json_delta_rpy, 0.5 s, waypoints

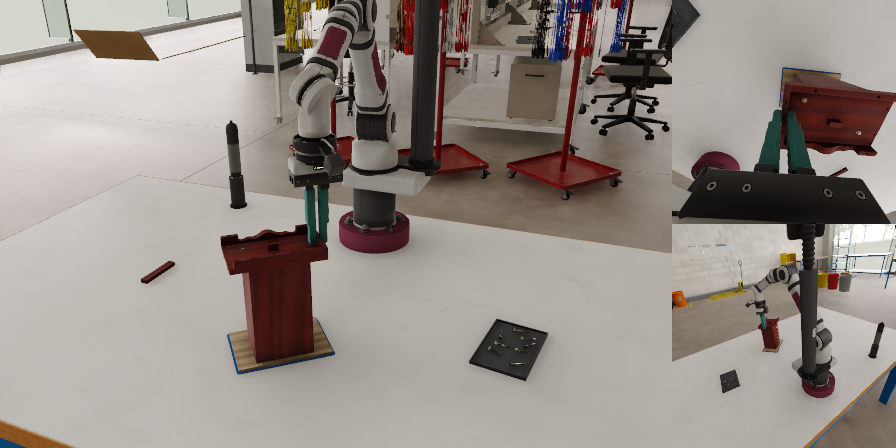R 429 55 206, 0 -1 -100, 66 -75 0, 7. Camera 1274 463 649, -83 -37 -41, -40 92 -2

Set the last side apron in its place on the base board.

{"arm": {"position": {"x": 0.4, "y": 0.1, "z": -2.4}, "rotation": {"roll": 0.4, "pitch": -0.1, "yaw": 0.0}, "grip": 0.28}}
